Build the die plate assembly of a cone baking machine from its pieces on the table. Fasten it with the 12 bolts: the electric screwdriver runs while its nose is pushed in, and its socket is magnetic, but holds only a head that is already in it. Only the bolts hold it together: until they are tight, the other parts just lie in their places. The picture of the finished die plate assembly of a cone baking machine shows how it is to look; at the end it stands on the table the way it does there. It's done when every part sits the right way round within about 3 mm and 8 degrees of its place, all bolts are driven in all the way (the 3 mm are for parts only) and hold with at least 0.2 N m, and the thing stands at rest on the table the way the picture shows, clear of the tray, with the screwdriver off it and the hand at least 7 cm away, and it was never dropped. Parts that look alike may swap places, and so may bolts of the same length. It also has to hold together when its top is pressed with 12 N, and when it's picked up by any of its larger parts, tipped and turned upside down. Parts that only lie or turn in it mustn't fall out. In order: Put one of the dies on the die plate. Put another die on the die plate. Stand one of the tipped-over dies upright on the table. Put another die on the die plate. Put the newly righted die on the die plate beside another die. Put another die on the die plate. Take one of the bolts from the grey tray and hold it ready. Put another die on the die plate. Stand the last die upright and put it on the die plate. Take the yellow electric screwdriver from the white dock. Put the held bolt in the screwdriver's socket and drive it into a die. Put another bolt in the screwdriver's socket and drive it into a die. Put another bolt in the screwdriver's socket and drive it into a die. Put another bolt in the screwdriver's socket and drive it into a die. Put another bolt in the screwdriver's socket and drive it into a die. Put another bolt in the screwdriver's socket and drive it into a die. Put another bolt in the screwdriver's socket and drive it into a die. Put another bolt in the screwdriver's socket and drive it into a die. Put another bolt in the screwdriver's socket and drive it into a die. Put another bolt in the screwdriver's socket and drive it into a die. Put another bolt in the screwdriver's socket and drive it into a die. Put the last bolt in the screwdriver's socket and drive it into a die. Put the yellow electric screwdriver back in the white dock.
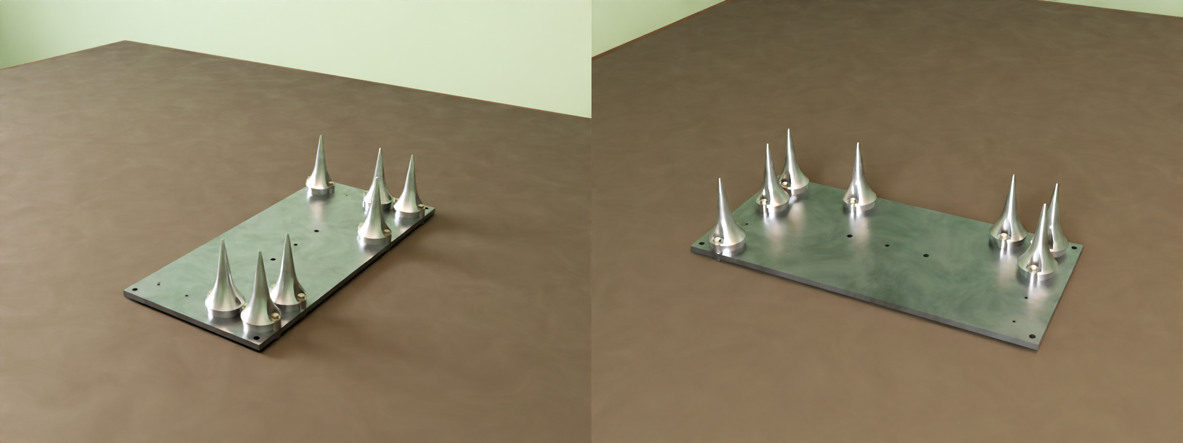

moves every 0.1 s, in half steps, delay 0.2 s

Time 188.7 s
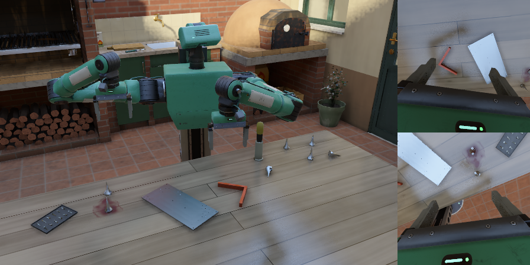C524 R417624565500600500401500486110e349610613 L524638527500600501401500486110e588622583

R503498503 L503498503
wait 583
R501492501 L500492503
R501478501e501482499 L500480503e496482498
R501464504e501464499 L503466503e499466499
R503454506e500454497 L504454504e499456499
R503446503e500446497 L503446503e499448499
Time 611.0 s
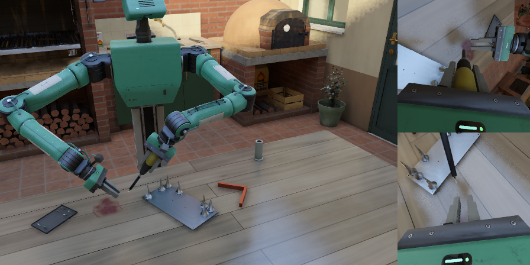C524 R418691533571571499499500400014e309621585 L449663536444583499420446524034e545618603

R405526503505508544500 L566504580501500450500
R398532502507508546500 L570504582501500450500
R394534503507510546500 L564512575502500455500
R392532504504510545503 L551522561501500463500
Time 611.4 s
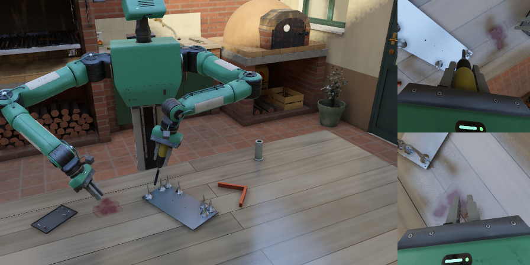C524 R399695533552585499494502400014e303614589 L462664552477597498405478524034e552605605

R391532506502510547500e496482501 L535536541501500477500e500494500
R392532507502510547500 L520548522502500490500
R404534505501508543495 L510546510
R419536504502506534500 L503534506
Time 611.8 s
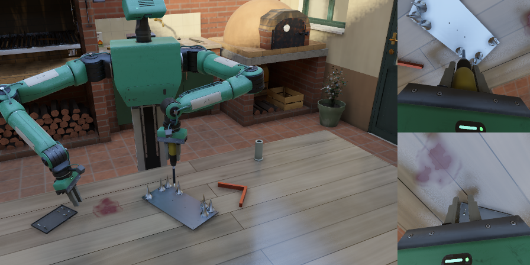C524 R375703534521598499485502401017e300610591 L472671563499600498403500524034e554599607

R448536502502504520500 L501516504
R479534501 L501504504
R497522500
R503506503499500501500
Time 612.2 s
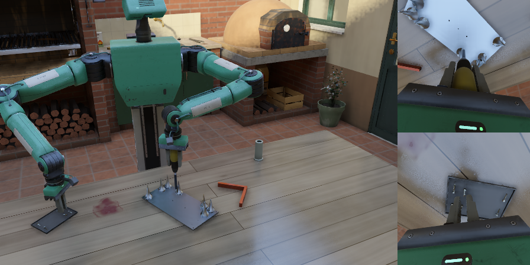C524 R360711535501600501481501402012e300610591 L472678564500600499403500524034e554604607

hold
hold
hold
R501498501
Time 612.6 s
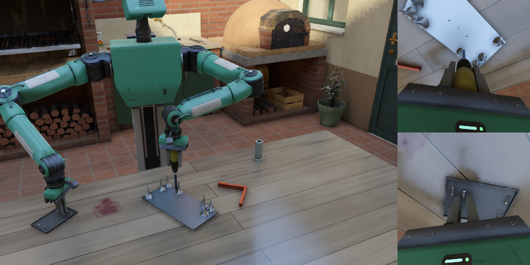C524 R360713535500600500481500402012e301611590 L472678564500600499403500524034e554604607

hold
hold
hold
hold
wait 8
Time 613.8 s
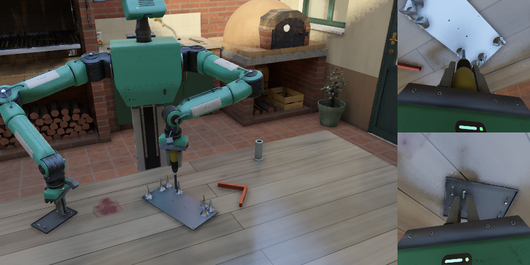C524 R360713534500600500481500402012e301611590 L472678564500600499403500524034e554604607

hold
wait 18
R501500501 L501500504
R503502500 L504502507
R503504500
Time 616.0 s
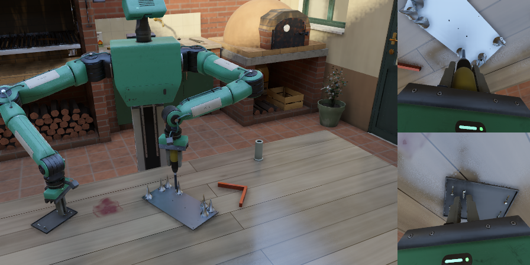C524 R360713534500600500481500402012e301611590 L472678564500600499403500524034e554604607

R503504503 L504498504
R500504503 L503500503
R500502503
R501502501 L500502503
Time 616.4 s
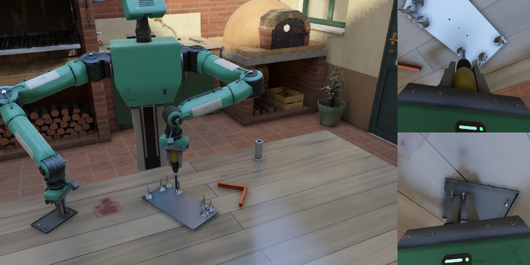C524 R361714534500600500481500402012e302612590 L473678565500600499403500524034e554604607

R501502501 L501502501
L503504503
R500500503 L503502503
L501500501
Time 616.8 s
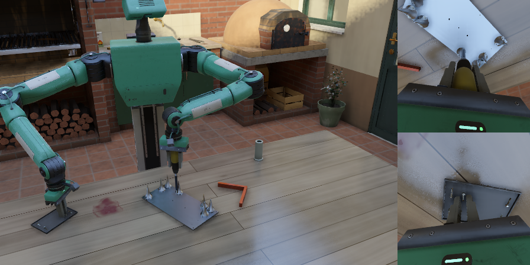C524 R360715534500600500481500402012e302613590 L473679565500600499403500524034e554605607

hold
hold
hold
hold
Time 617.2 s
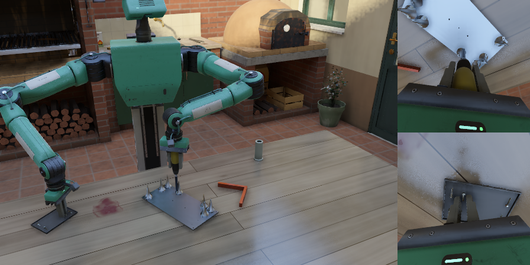C524 R360715534500600500481500402012e302613590 L473680565499600499403500524034e554605607

hold
R500500503500500500488 L500498503
L500502503
L500504503
L501506501
L501508501
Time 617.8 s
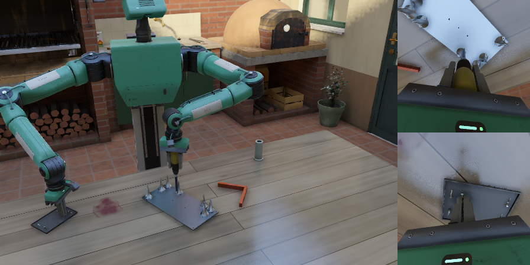C524 R360715534500600500481500402001e302613590 L473681565500600499403500524034e554605607

L501508504
L501510504
R501500501 L503512503
hold
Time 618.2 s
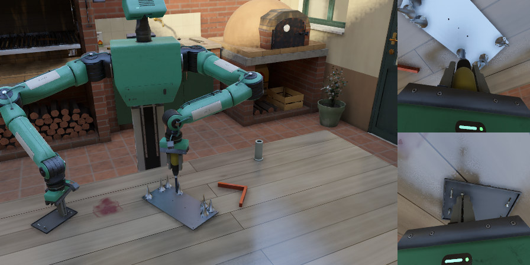C524 R360715534500600500481500402002e302613590 L473682565500600498403500524034e554606607

L503510503
hold
hold
hold
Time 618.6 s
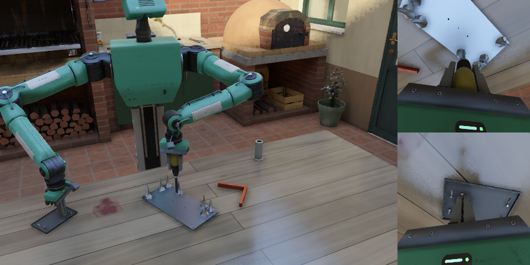C524 R360715534500600500481500402002e302613590 L473683565500600499403500524034e554607607

hold
hold
hold
hold
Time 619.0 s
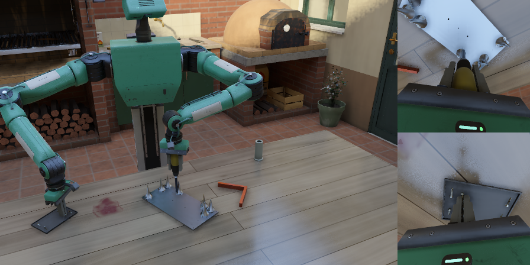C524 R360715534500600500481500402002e302613590 L473683565500600499403500524034e554607607

hold
hold
R504486502e503490494
R508468500 L501508504
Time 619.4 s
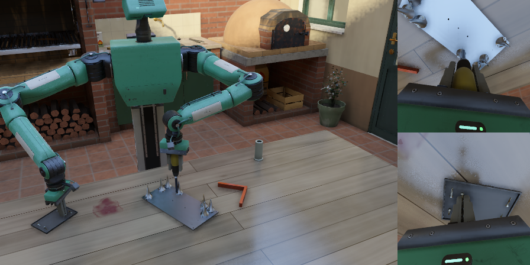C524 R360715534500600500481500402002e302613590 L473683565500600499403500524034e554607607

R531458498500498492500
R562460500499496479500
R588466501498492469500
R603470500497492462500 L503508503
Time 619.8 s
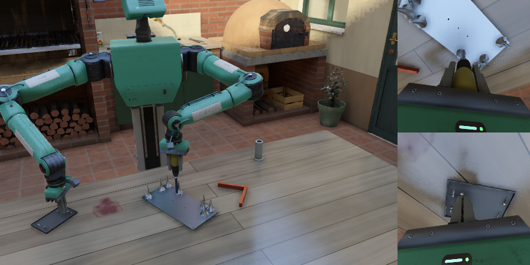C524 R363710534503600500482501402002e302610590 L473683565500600499403500524034e554607607

R610472501497492459500
R612474503497492459500e519516485 L503508503
R613474502497492459500
R612472500495492459500
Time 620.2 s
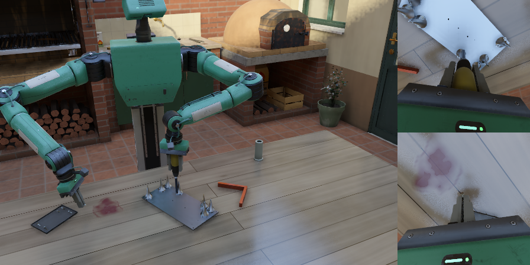C524 R387703534533595499489503401002e304613587 L473683565500600499403500524034e554607607

R605472501493492460500
R600472502494492462500
R586474502496494469500
R565480503497496476500 L503508503
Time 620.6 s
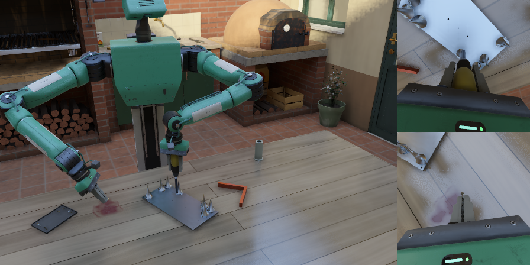C524 R408698533556583499495502400002e308618585 L473683565500600499403500524034e554607607

R540486502498498486500
R515492502
hold
hold
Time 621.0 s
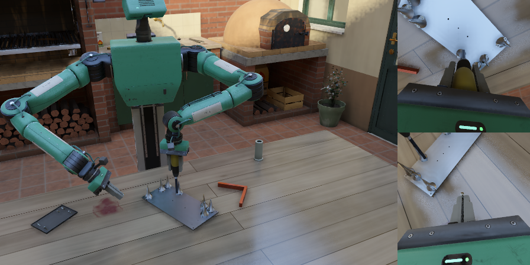C524 R423694533570571499499500400002e312623584 L473684565499600499403500524034e554607607

hold
hold
hold
L501508504
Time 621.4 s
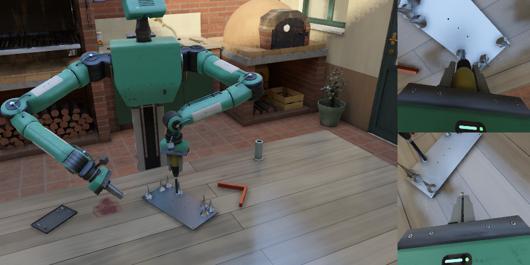C524 R423693533571571499499500400002e312623584 L473684565500600499403500524034e554607607

hold
L501508501
hold
hold
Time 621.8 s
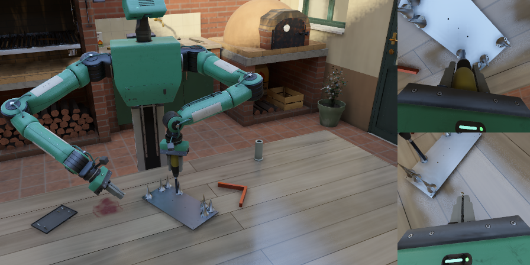C524 R423693533571571499499500400002e312623584 L473684565500600499403500524034e554607607

hold
L503508503
hold
hold
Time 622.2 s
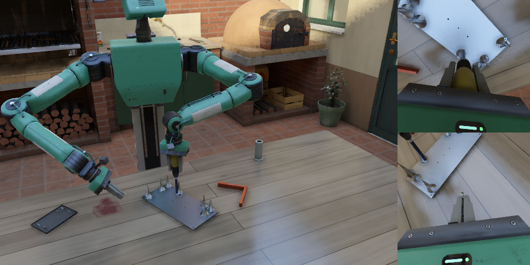C524 R423693533571571499499500400002e312623584 L473684565500600499403500524034e553607607

L501508504
hold
hold
hold
